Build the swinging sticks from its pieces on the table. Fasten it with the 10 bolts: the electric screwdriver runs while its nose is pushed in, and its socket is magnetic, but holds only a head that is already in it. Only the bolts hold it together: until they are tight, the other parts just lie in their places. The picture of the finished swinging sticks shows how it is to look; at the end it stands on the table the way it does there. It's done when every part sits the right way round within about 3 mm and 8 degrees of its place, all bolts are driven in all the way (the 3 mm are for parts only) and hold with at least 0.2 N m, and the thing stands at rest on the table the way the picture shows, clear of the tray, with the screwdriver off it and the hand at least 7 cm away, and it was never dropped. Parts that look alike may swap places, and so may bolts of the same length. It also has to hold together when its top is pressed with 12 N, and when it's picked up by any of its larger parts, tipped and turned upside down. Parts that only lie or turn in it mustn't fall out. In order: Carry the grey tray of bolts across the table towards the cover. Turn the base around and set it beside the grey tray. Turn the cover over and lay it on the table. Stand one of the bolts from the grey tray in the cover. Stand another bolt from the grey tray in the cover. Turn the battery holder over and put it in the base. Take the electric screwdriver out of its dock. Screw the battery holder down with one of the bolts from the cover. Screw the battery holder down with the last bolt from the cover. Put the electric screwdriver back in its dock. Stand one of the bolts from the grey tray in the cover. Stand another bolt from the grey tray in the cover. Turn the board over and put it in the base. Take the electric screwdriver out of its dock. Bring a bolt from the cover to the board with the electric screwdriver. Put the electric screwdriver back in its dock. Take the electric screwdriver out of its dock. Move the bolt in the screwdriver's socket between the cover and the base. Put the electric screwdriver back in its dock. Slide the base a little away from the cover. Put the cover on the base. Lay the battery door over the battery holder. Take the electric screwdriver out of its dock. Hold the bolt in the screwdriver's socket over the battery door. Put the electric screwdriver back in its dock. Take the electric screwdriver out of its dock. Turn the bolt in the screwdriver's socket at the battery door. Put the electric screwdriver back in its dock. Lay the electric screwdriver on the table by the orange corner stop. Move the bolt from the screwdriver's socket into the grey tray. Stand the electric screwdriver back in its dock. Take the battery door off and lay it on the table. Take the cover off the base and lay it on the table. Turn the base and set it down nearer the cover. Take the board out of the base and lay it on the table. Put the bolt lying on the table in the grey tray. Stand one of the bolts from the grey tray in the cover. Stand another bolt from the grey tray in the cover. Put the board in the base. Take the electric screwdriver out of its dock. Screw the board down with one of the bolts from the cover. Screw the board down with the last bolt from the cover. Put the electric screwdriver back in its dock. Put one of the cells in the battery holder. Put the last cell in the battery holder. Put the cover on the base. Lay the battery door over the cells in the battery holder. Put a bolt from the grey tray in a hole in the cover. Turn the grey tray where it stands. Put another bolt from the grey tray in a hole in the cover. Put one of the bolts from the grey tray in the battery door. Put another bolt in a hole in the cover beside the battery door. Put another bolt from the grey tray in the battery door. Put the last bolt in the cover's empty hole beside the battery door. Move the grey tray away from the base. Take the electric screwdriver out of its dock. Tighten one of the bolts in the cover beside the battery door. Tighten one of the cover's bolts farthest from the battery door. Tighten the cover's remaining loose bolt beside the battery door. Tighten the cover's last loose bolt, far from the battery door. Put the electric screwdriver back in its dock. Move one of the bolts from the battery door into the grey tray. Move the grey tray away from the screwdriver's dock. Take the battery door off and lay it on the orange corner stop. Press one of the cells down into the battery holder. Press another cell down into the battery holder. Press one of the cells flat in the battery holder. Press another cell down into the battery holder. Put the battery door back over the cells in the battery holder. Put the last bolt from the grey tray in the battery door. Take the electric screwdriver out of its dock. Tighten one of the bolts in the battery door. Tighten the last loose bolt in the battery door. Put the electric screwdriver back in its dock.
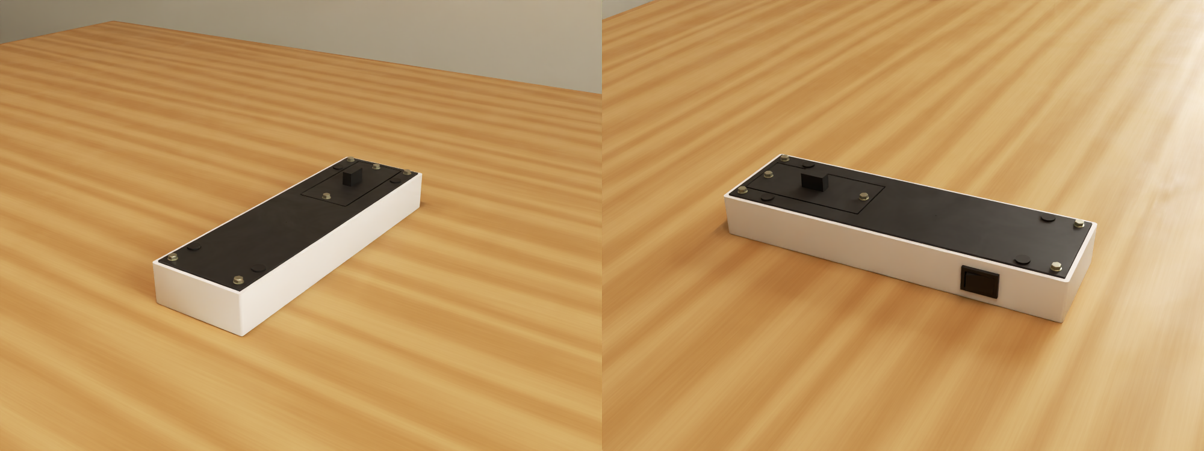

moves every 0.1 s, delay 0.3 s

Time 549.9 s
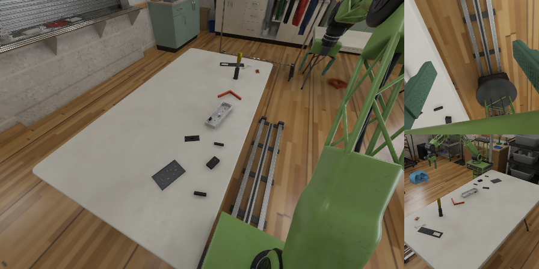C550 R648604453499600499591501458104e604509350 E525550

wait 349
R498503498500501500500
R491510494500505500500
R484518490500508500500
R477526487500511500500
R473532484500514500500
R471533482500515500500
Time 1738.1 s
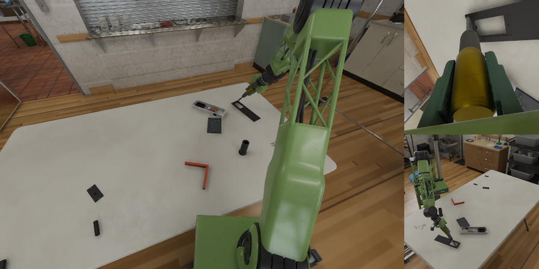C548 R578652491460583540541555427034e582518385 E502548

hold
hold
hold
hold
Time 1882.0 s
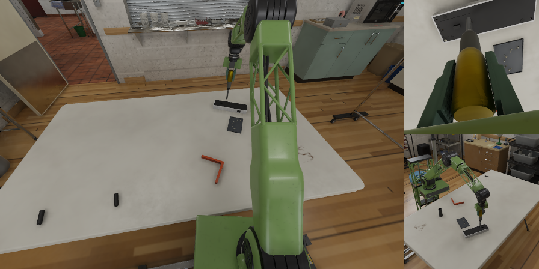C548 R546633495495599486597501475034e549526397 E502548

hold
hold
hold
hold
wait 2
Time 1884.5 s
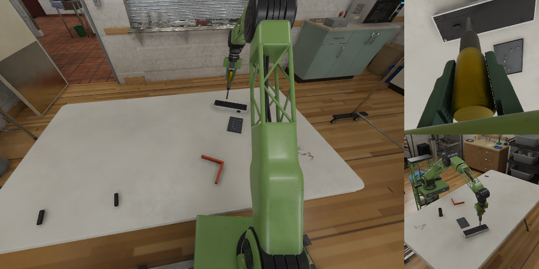C548 R546633495495599486597501475034e549526397 E502548

hold
hold
hold
hold
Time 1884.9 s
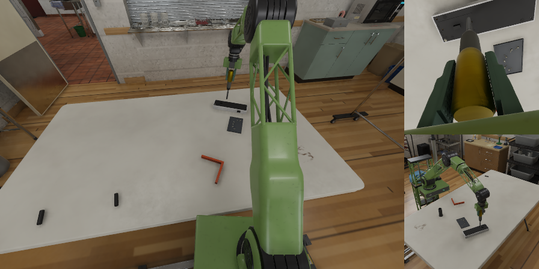C548 R546633495495599486597501475034e549526397 E502548

hold
hold
hold
hold
hold
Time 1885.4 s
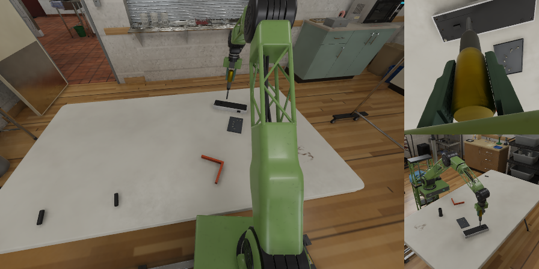C548 R546633495495599486597501475034e549526397 E502548

hold
hold
hold
hold
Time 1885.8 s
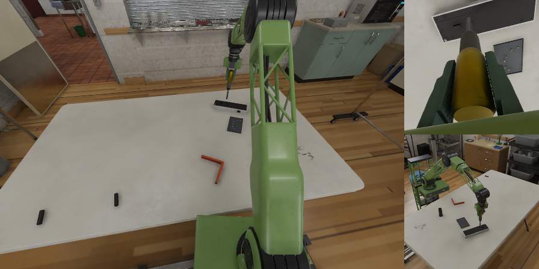C548 R546633495495599486597501475034e549526397 E502548

hold
hold
hold
hold
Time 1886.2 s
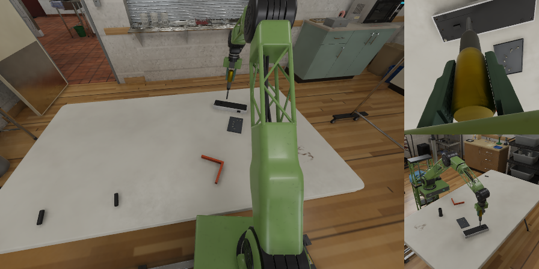C548 R546633495495599486597501475034e549526397 E502548

hold
hold
hold
hold
